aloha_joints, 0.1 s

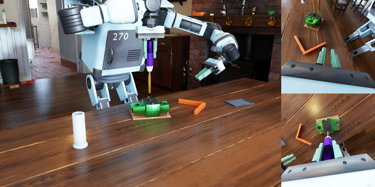R joints 106 31 -76 107 -91 102 -83, 452 -112 255, -1 1 -100, -37 -93 0, 28. L joints 85 54 -83 88 133 -68 86, 452 196 122, -26 -78 -56, -95 32 0, 16. Torso joints 447. Base. Camera 1346 -773 405, -79 54 -28, 57 82 0
[1.485, 0.945, -1.450, 1.540, 2.318, -1.184, 1.506, 0.15, 1.856, 0.539, -1.329, 1.872, -1.585, 1.774, -1.446, 0.25, 0.447, 0.000, 0.000, 0.000]

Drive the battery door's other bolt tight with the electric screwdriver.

[1.486, 0.944, -1.450, 1.539, 2.318, -1.186, 1.509, 0.15, 1.828, 0.545, -1.345, 1.903, -1.610, 1.753, -1.425, 0.00, 0.447, 0.000, 0.000, 0.000]
